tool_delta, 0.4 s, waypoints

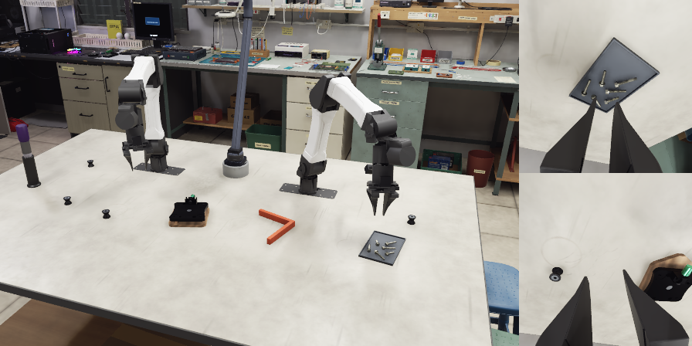R -404 649 1480, 7 98 -20, 95 0 31, 40. L 338 684 1228, 0 95 -31, 100 -2 -7, 22. Camera 777, 0 41 91, 100 1 0

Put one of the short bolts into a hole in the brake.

R500500500500500500500 L510499577501500501491
